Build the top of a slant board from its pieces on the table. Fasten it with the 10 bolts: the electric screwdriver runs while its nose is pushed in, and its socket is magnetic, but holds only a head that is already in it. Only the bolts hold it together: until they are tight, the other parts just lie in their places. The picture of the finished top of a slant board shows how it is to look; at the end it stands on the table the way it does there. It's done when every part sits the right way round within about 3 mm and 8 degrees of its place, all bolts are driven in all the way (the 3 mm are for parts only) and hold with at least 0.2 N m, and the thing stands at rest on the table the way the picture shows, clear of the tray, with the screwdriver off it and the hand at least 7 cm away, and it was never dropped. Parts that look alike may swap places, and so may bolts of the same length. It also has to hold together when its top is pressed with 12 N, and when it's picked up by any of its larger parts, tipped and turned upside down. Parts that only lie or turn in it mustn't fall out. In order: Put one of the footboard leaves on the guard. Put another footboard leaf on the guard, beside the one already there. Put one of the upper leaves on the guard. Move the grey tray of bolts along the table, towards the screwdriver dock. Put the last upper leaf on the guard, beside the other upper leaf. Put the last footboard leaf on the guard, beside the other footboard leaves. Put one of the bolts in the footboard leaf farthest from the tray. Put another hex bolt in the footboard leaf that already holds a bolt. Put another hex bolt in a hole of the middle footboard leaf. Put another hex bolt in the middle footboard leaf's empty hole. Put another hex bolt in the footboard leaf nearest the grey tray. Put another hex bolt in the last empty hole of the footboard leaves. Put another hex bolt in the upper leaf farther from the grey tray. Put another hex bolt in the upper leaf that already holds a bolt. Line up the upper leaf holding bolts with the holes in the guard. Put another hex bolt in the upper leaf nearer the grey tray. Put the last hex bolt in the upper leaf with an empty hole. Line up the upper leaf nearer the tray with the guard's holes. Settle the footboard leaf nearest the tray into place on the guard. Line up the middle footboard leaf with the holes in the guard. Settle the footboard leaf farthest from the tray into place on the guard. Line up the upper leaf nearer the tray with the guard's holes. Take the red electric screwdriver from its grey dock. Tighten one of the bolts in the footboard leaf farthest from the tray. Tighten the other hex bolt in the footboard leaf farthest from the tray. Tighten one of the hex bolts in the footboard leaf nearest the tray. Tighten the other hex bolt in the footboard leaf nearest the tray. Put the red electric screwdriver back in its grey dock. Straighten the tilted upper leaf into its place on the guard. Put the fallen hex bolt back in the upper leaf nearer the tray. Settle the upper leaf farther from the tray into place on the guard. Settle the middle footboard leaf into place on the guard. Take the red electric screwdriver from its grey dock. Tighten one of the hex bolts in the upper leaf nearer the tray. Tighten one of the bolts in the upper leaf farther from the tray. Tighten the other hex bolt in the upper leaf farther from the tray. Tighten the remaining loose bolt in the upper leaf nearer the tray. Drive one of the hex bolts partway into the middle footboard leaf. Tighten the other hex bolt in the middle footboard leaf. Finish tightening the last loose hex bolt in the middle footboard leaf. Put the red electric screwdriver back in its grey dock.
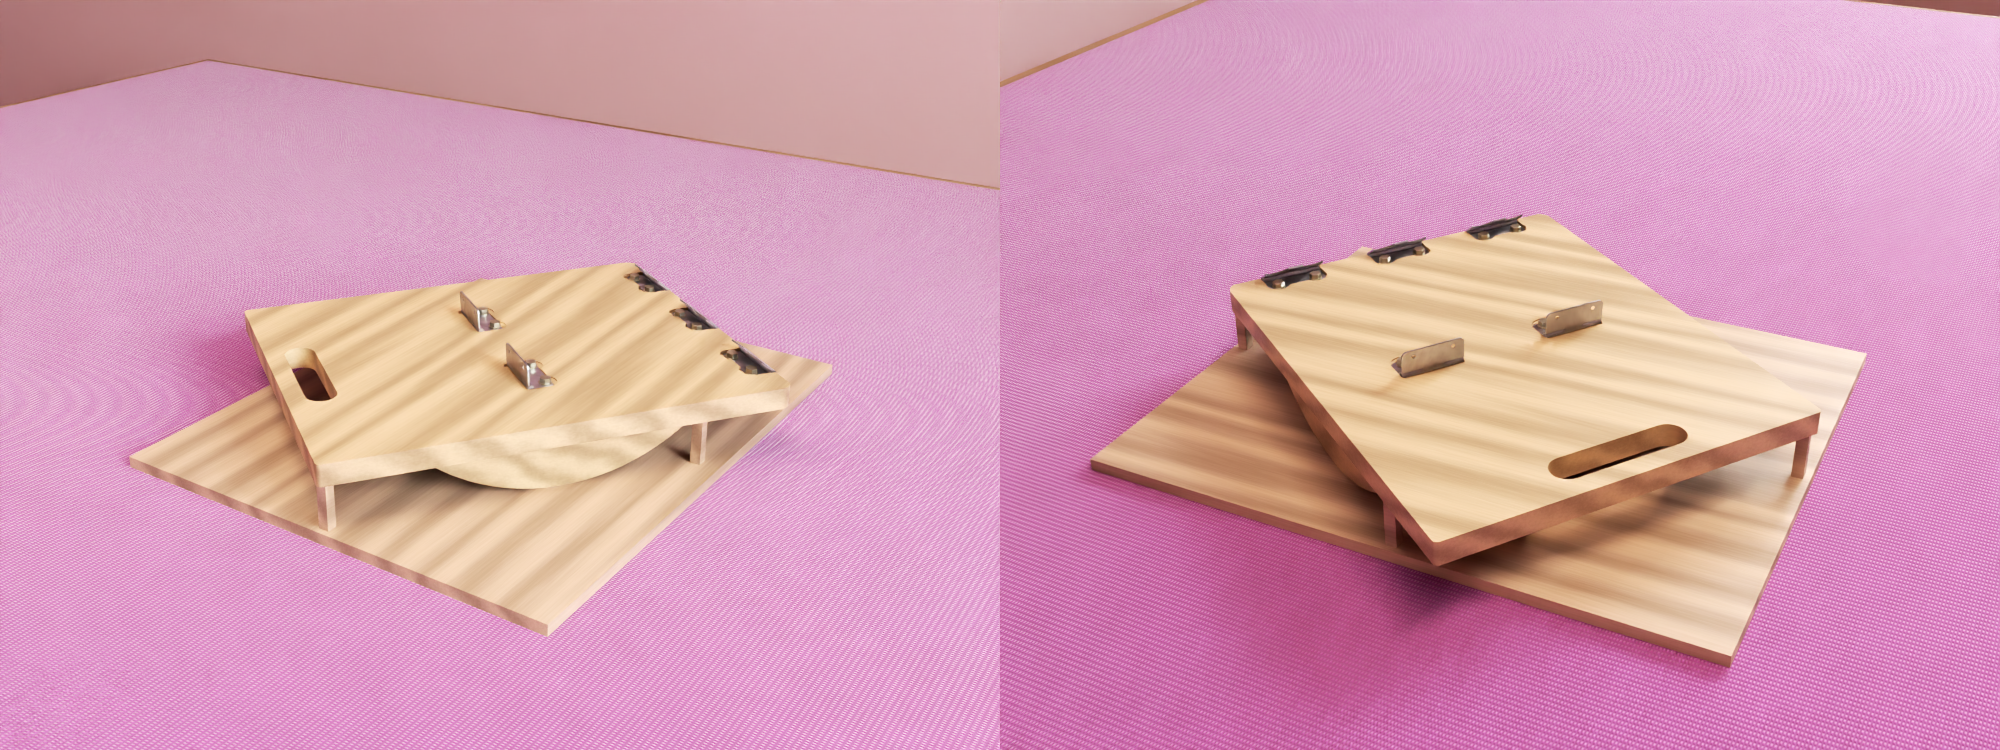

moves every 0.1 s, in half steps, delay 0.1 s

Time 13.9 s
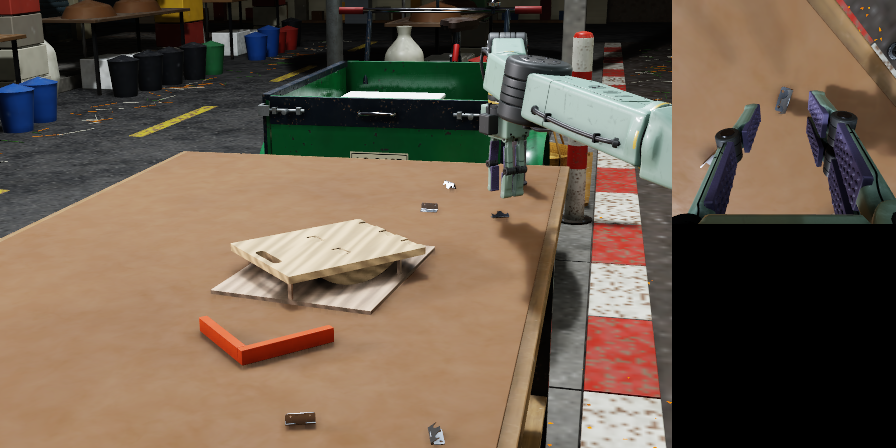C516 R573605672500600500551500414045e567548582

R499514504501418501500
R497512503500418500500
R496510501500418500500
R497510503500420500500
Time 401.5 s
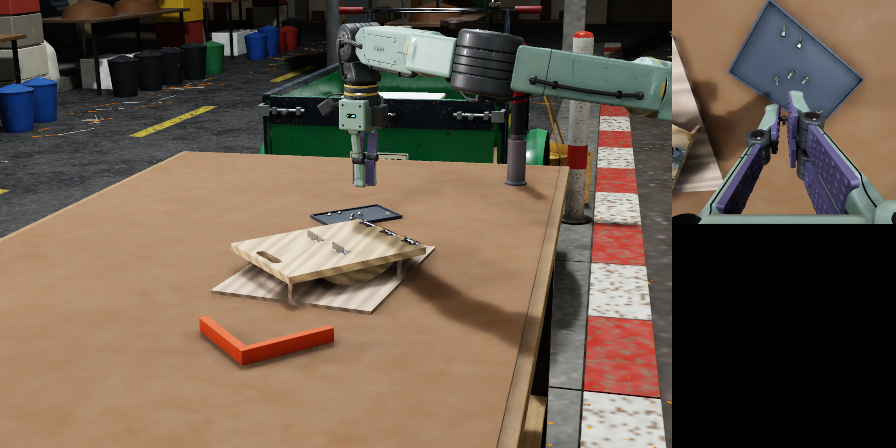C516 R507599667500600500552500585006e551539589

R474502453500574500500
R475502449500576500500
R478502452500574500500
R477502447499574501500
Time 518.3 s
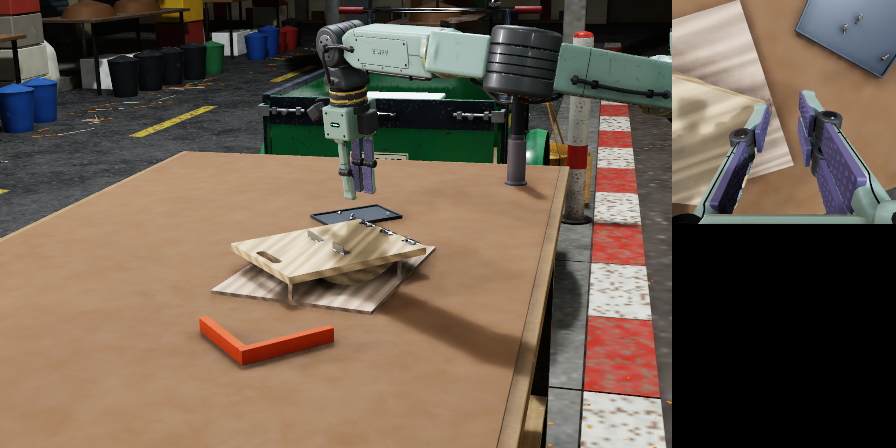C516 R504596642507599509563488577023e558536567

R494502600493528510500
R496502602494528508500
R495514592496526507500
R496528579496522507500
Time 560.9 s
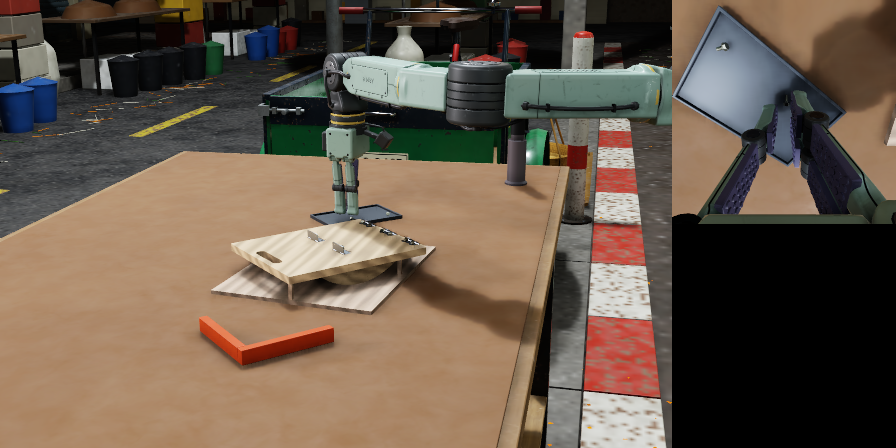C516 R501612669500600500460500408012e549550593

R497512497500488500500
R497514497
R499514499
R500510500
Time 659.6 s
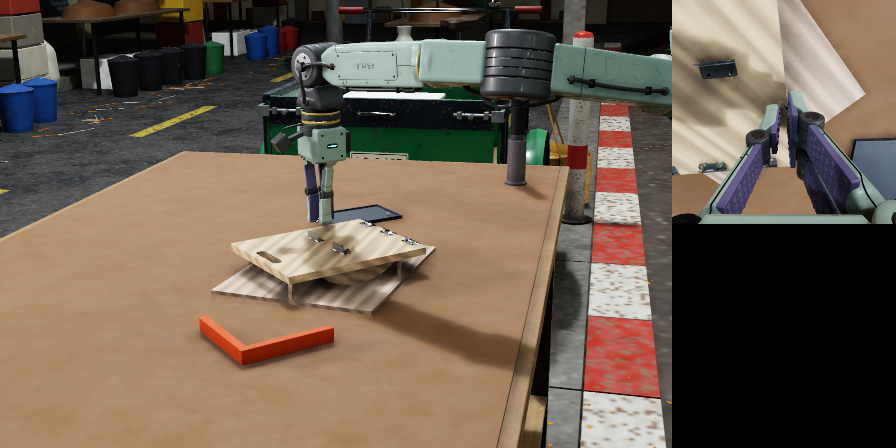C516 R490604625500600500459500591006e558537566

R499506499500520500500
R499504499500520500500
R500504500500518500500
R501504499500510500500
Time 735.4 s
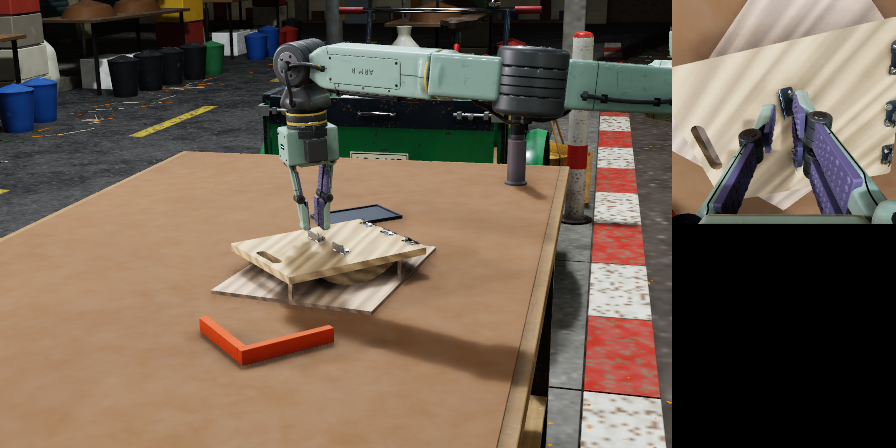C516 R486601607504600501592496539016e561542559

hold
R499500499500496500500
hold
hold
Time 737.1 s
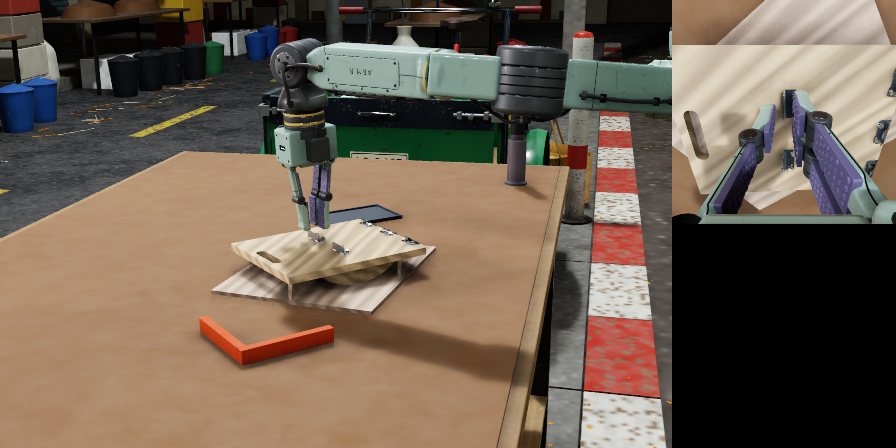C516 R486601607504600502585495552016e561542559

R501516499
R501510499
hold
hold
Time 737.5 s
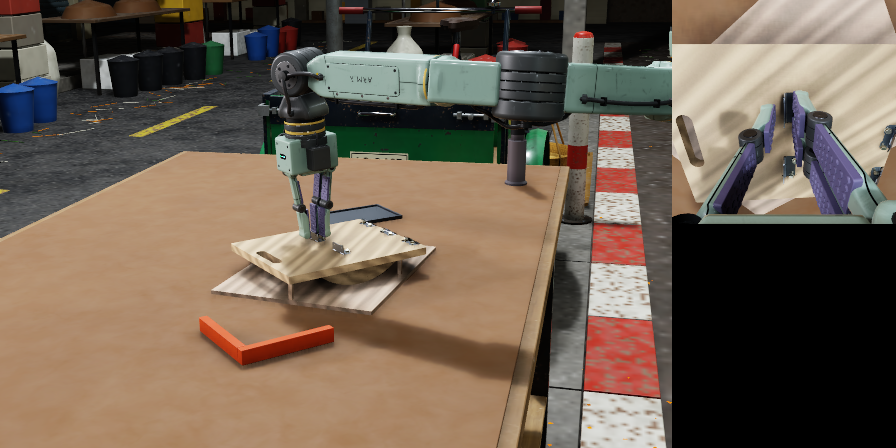C516 R486604607505600502585495552016e561543559

R499500501500500500484
hold
hold
hold
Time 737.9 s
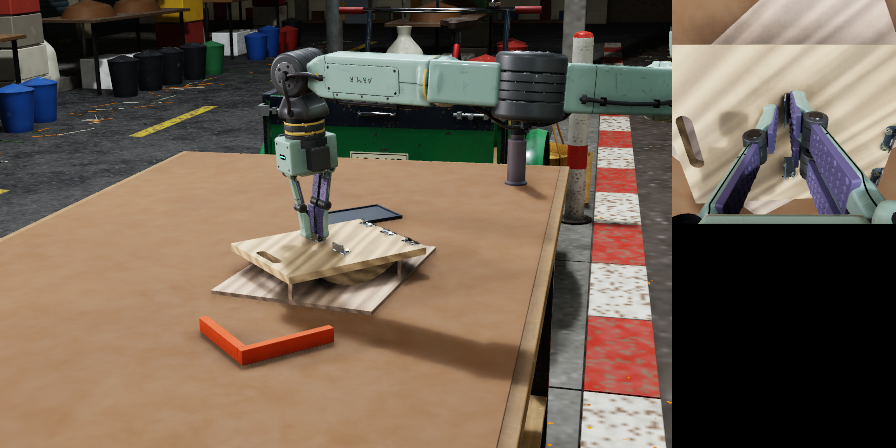C516 R486604607505600502585495552006e561543559

hold
hold
hold
hold
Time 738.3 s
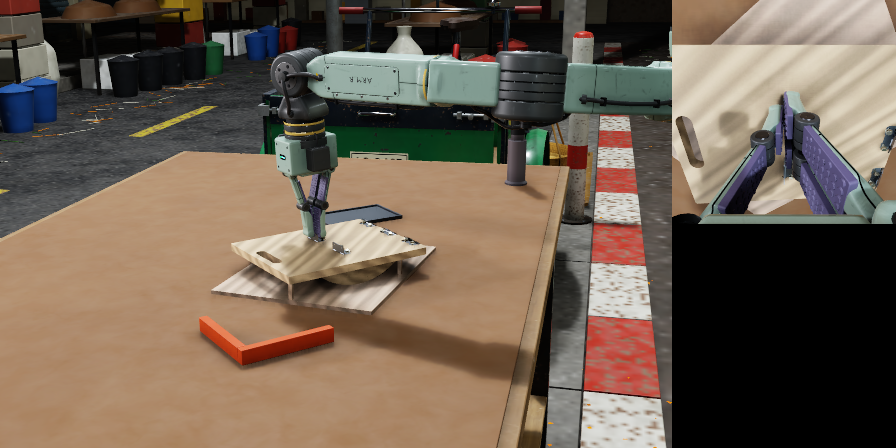C516 R486604607505600502585495552000e561543559

hold
hold
hold
hold
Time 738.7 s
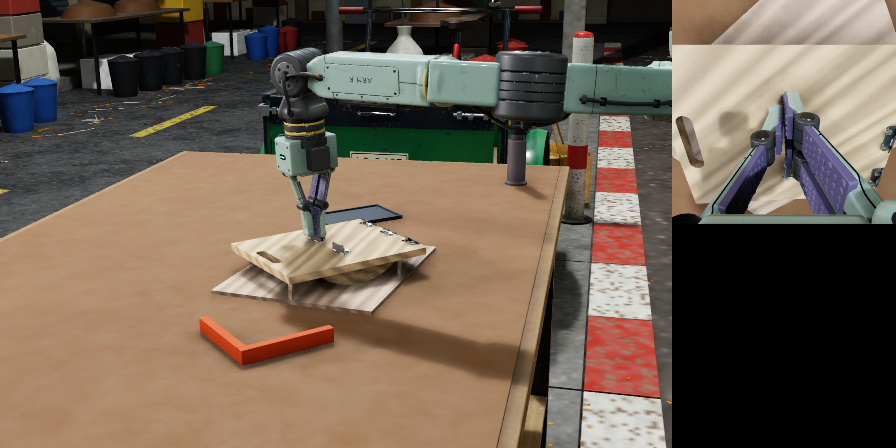C516 R486604607505600502585495552000e561543559

hold
hold
hold
hold
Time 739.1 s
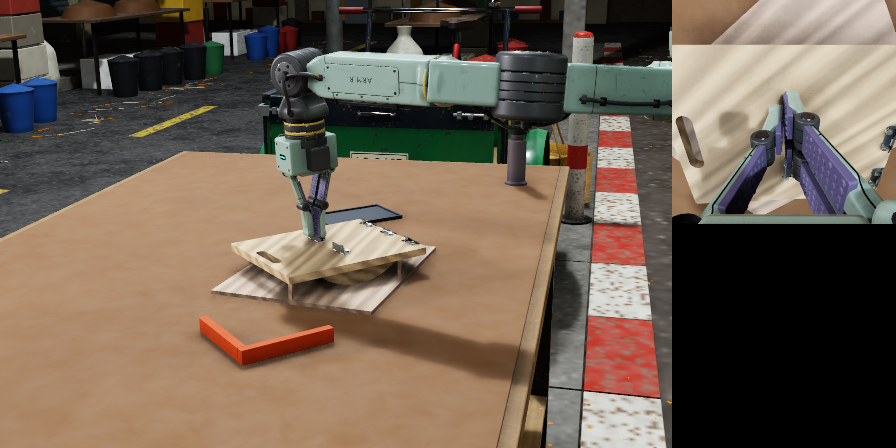C516 R486604607505600502585495552000e561543559

R503500500
hold
hold
hold
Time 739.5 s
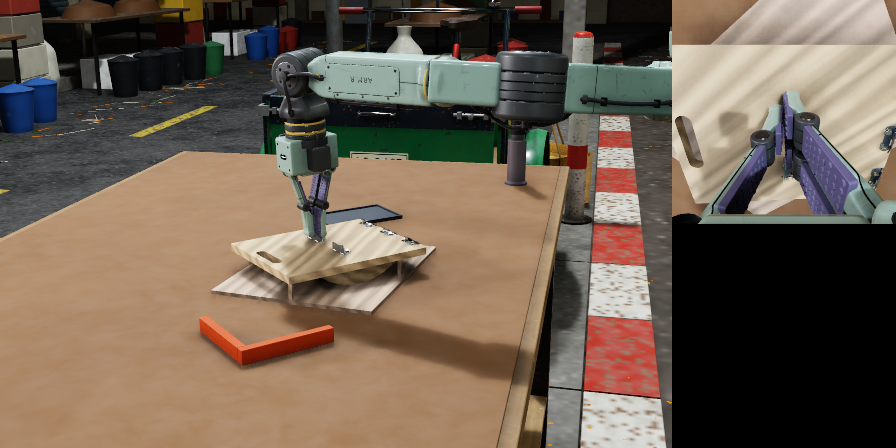C516 R486604607504600502585495552000e561543559

hold
hold
hold
hold
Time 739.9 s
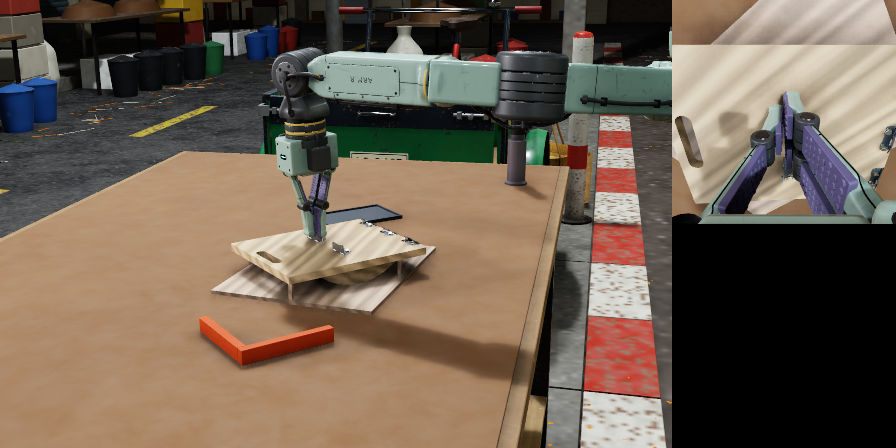C516 R486604607504600503585495552000e561543559

hold
hold
R501500501
hold
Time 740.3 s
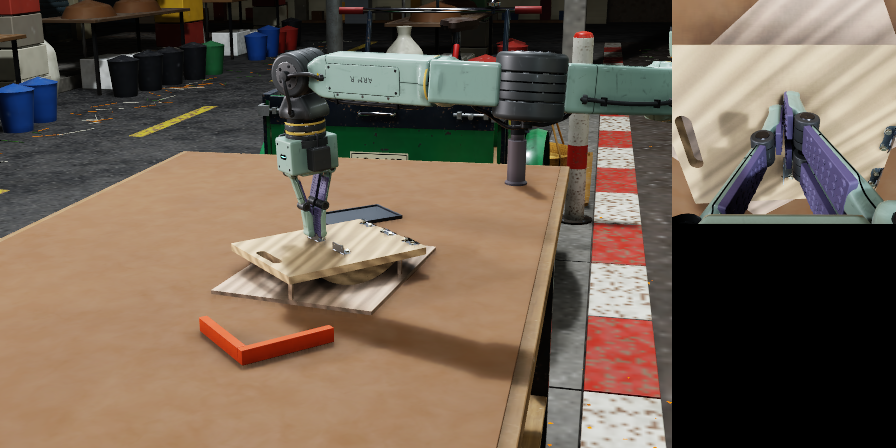C516 R486604607504600503585495552000e561543559

hold
hold
hold
hold
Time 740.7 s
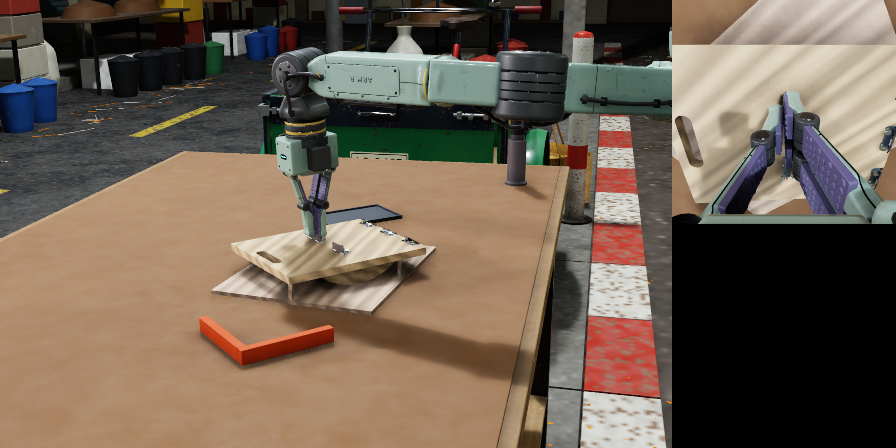C516 R486604607504600502585495552000e561543559

hold
hold
hold
hold
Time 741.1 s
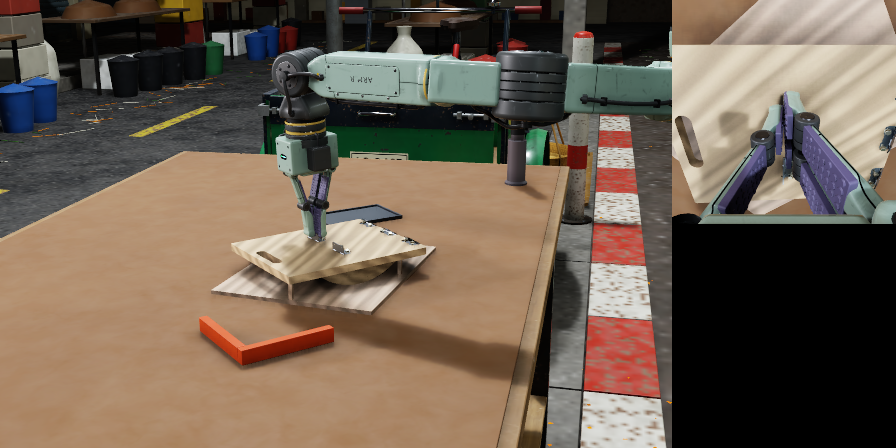C516 R486604607504600502585495552000e561543559

R501500501
R501498501
R501496501
R500492500
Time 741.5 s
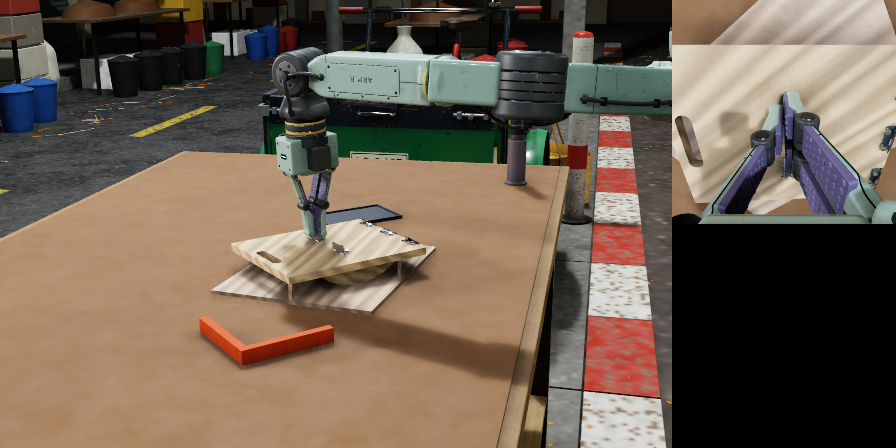C516 R486604607504600502585495552000e561543559

R501492499
hold
hold
R500500500
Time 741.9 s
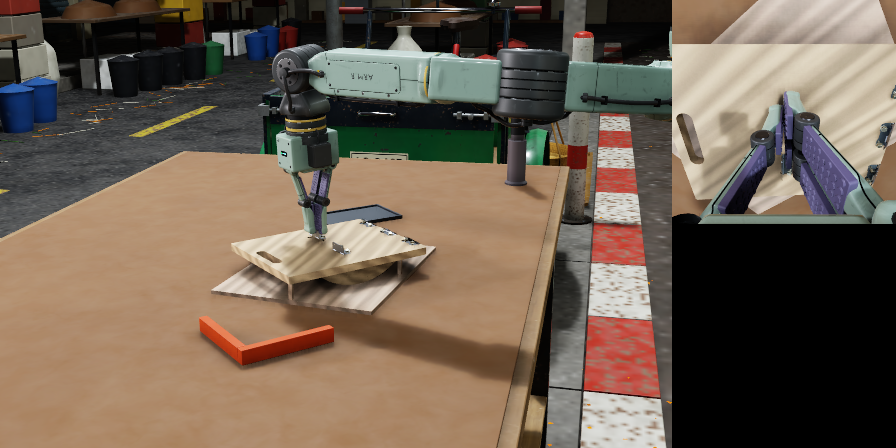C516 R486603607504600502585495552000e561543559

hold
hold
hold
hold
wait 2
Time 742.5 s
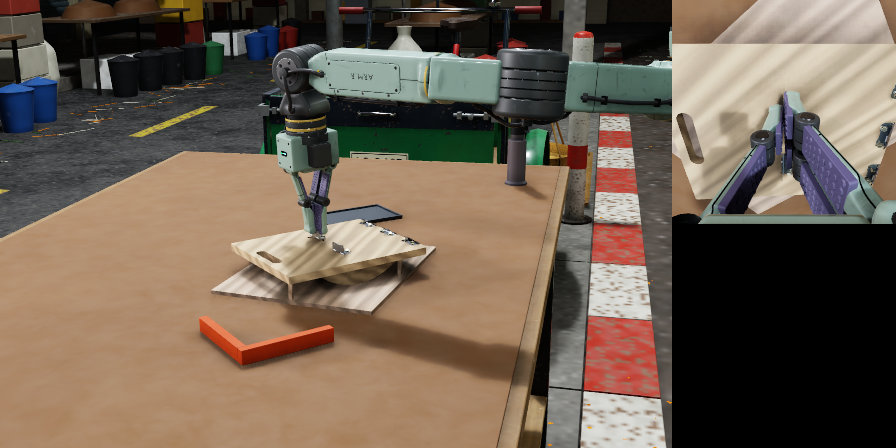C516 R486603607505600502585495552000e561542559

R497500500500500503500
hold
hold
hold
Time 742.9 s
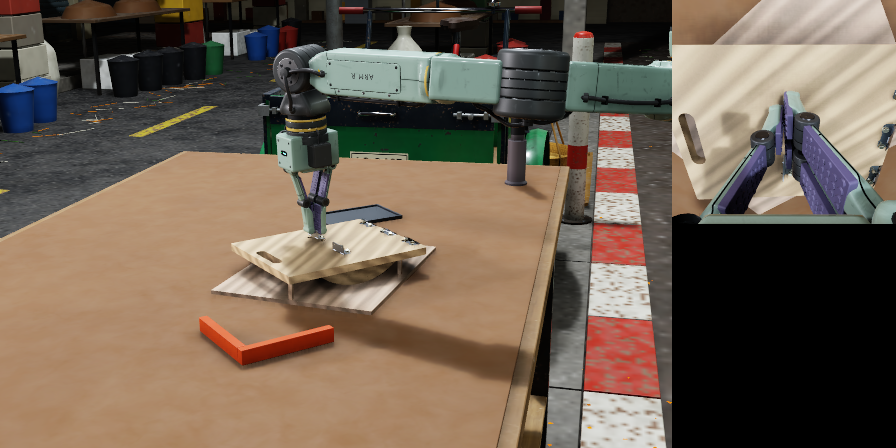C516 R486603607503600502586496552000e561542558

hold
hold
hold
hold
hold
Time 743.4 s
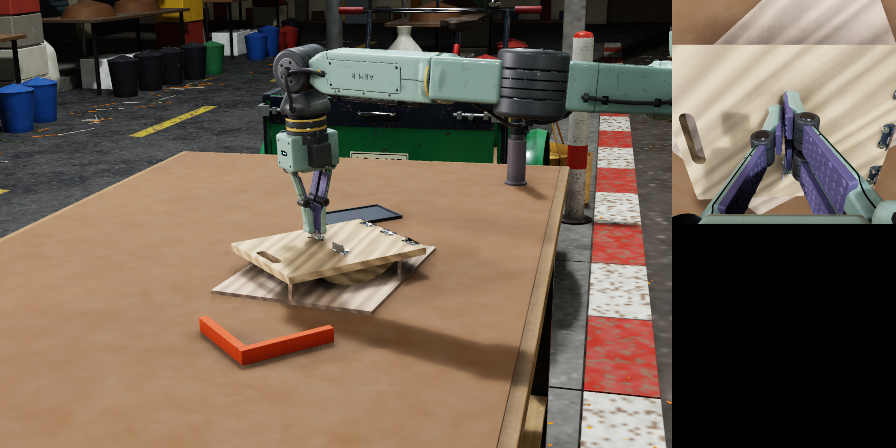C516 R486603607503600502586496552000e561542558

hold
R500500500500500497500
hold
hold
hold
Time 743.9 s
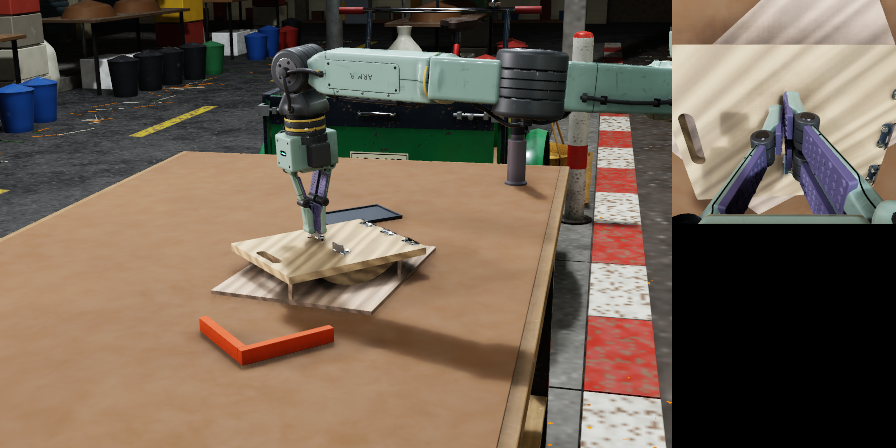C516 R486603607504600502585495552000e561543559

hold
hold
hold
hold
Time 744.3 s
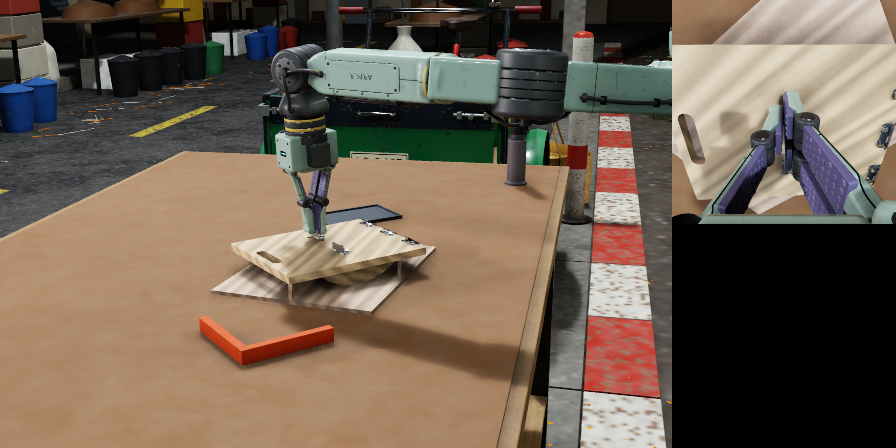C516 R486603607504600502585495552000e561543559

hold
hold
R500504500
R499508499
R499508499
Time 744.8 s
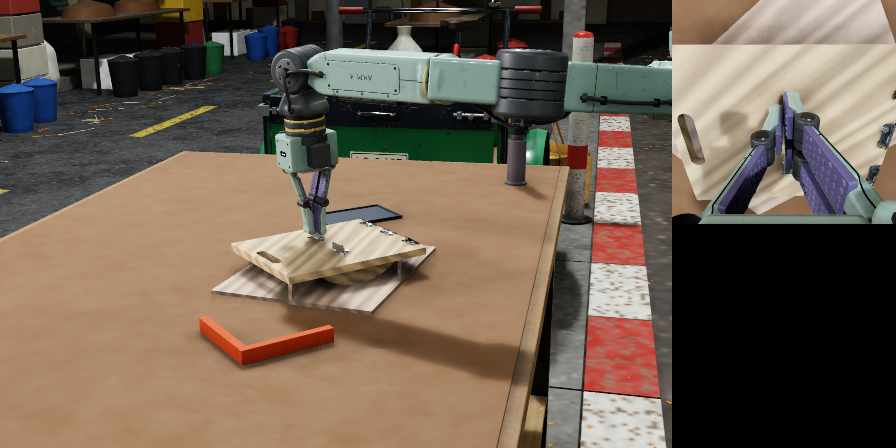C516 R486603607505600502585495552000e561543559

hold
hold
hold
hold
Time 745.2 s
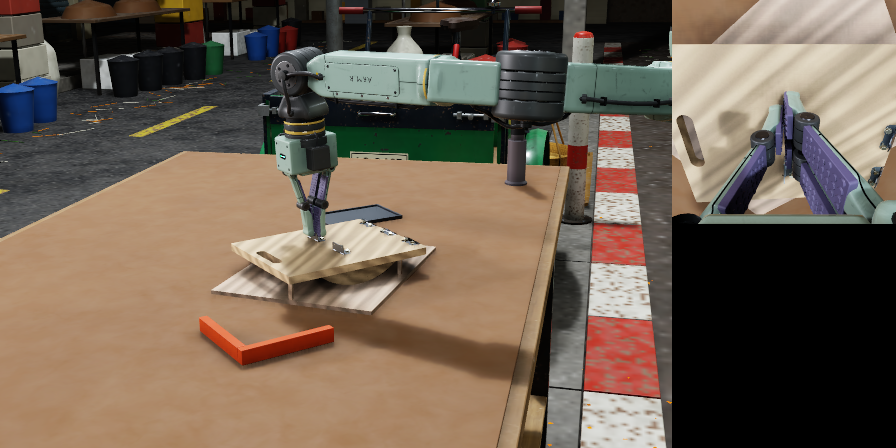C516 R486604607505600502585495552000e561543559

hold
hold
hold
hold
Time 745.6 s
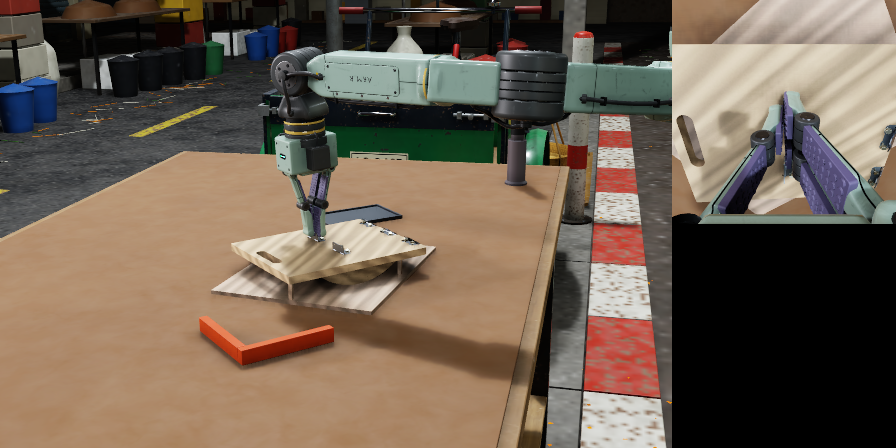C516 R486604607505600502585495552000e561543559

R501498501
R501496501
R500494500
R500494500
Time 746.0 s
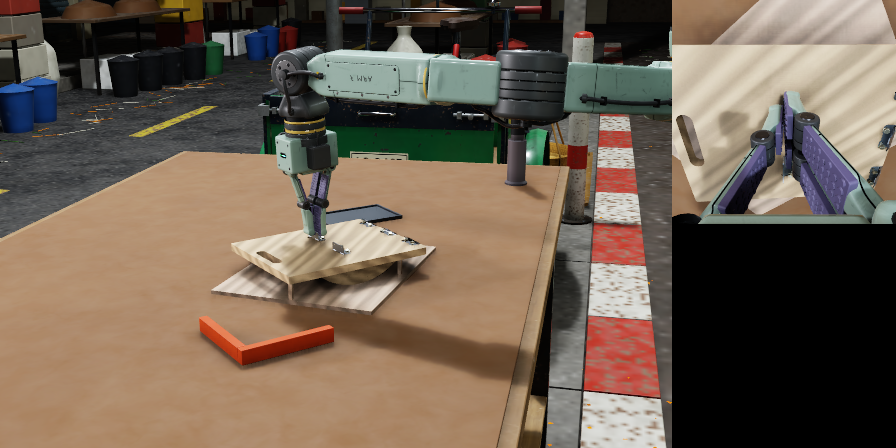C516 R486603607504600502585495552000e561543559

hold
hold
hold
hold
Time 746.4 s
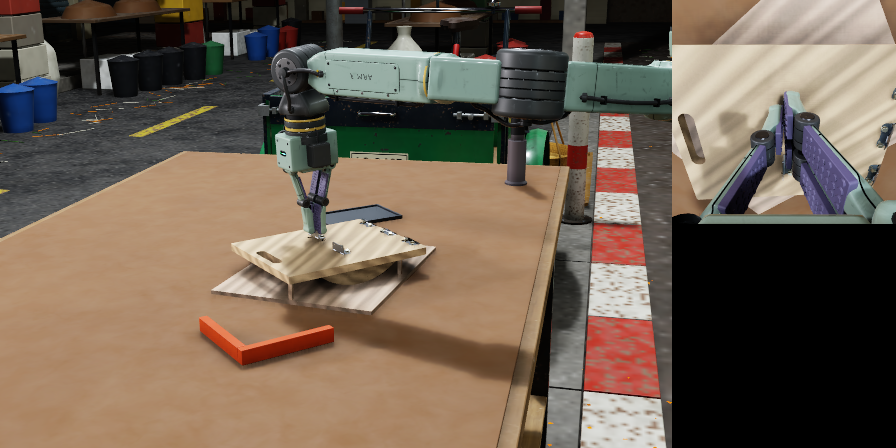C516 R486603607504600502585495552000e561542559

hold
hold
hold
hold
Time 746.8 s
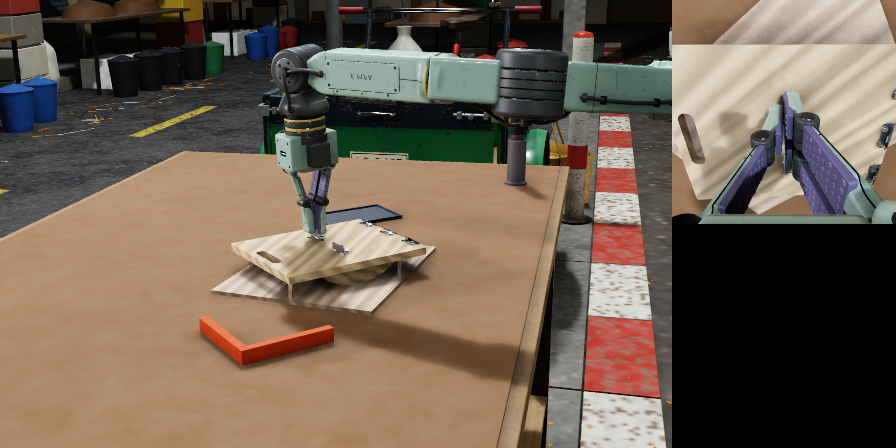C516 R486603607504600502585495552000e561542559

R500504500
R503510500
hold
hold
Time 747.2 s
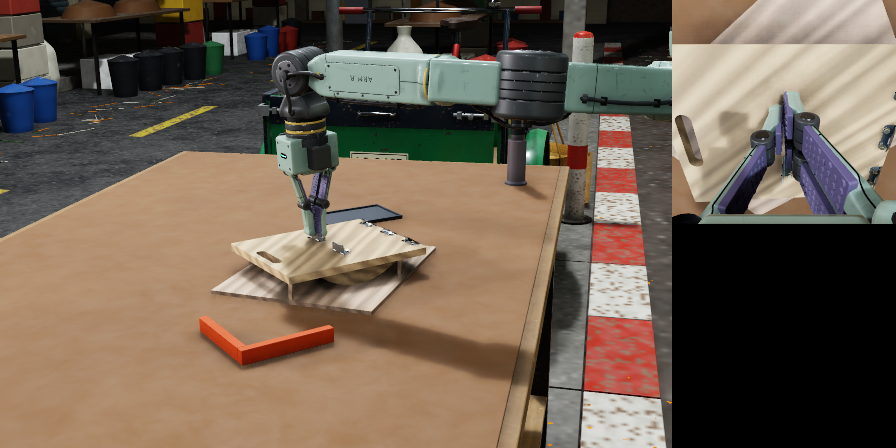C516 R486604607504600502585495552000e561543559

hold
hold
hold
hold
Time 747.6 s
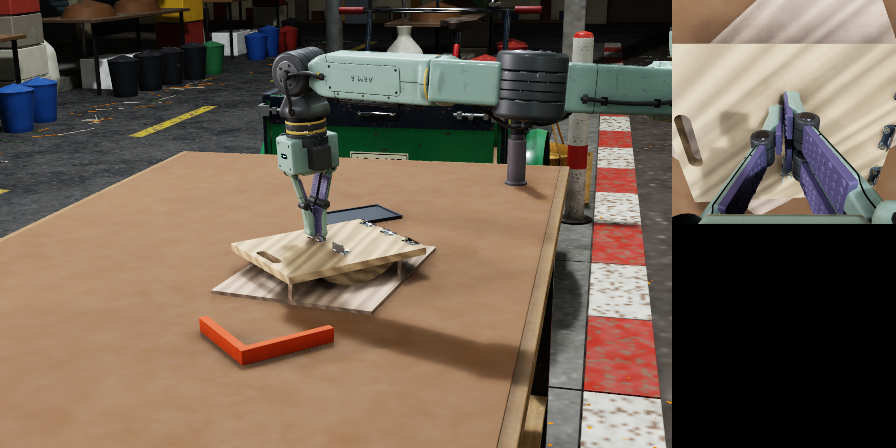C516 R486604607504600502585495552000e561543559

hold
hold
hold
R500500500
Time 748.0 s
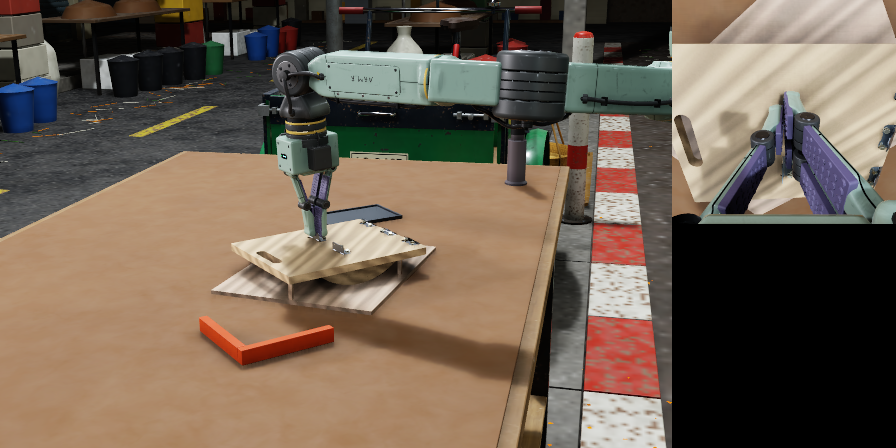C516 R486604607504600502585495552000e561543559

R500496500
R501494499
R501494499
hold
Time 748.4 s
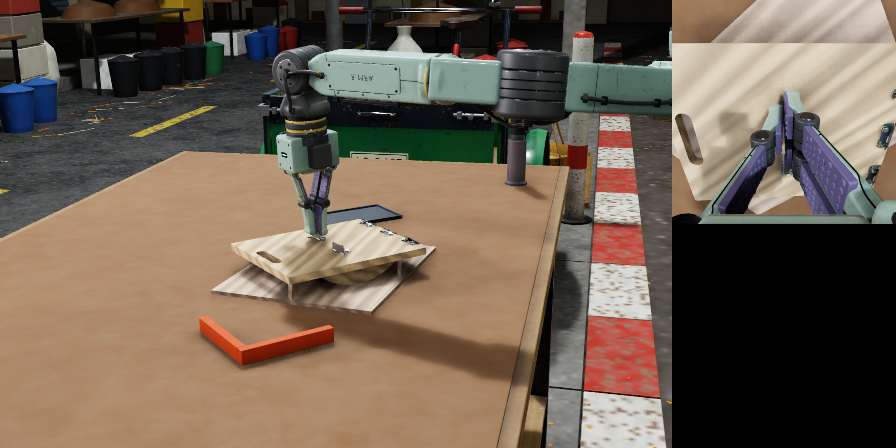C516 R486603607504600502585495552000e561543559

hold
hold
hold
hold
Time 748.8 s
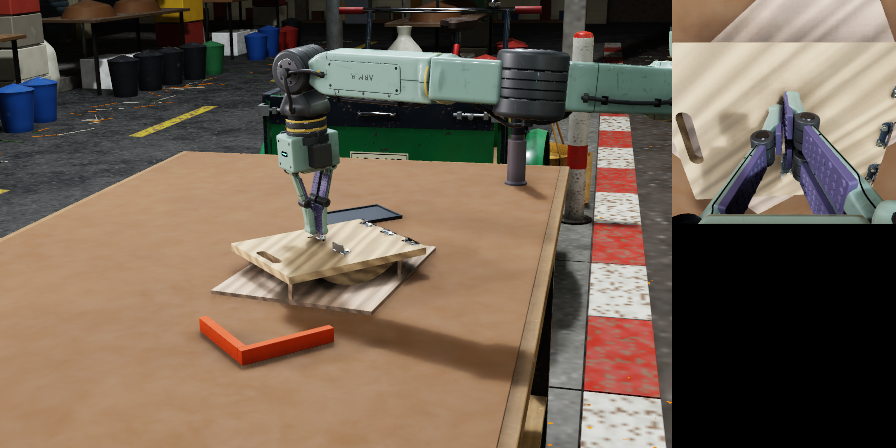C516 R487603607504600502585495552000e561543558

hold
hold
hold
R497498500
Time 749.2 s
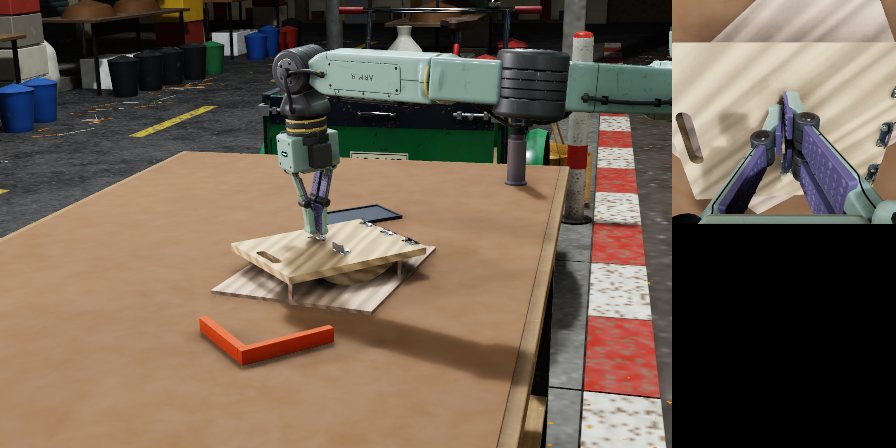C516 R486603607504600502585495552000e561543558

hold
R500500500501500501500
hold
R500500500
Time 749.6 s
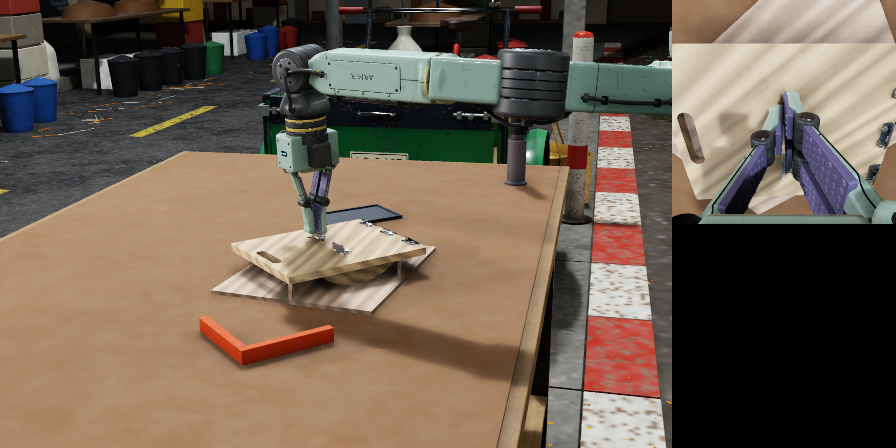C516 R486603607504600503585495552000e561542558

hold
hold
hold
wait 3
R500500500503500500500
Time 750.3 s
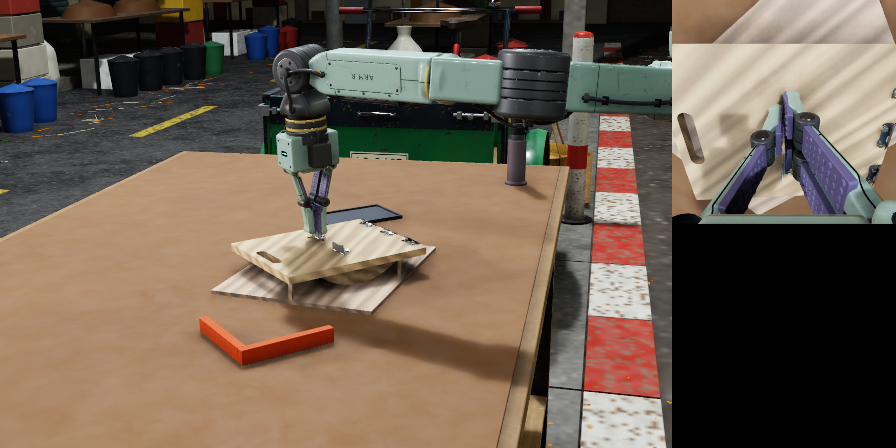C516 R486603607504600503585495552000e561543558

hold
hold
hold
hold
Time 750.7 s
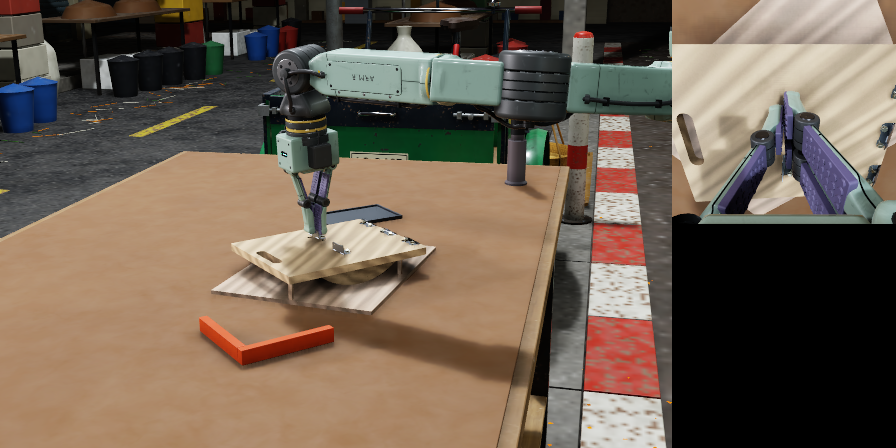C516 R486603607504600504585494552000e561543558

hold
hold
hold
hold
hold
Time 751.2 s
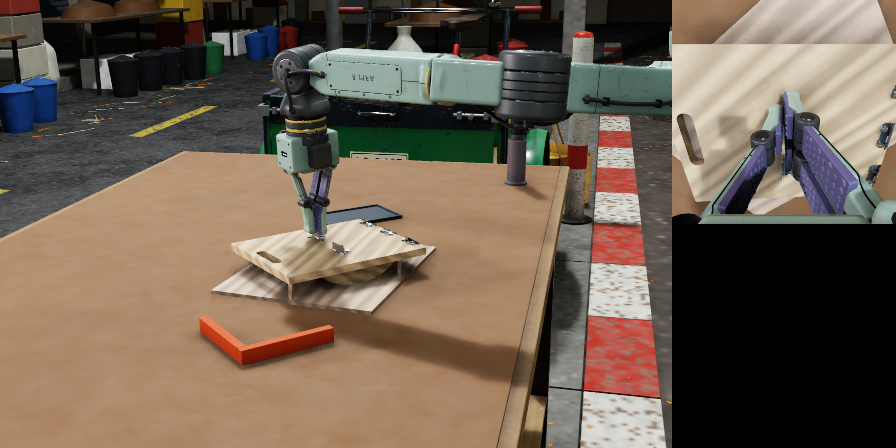C516 R486603607504600504585495552000e561543558

R499500501
R499500501497500500500
hold
hold
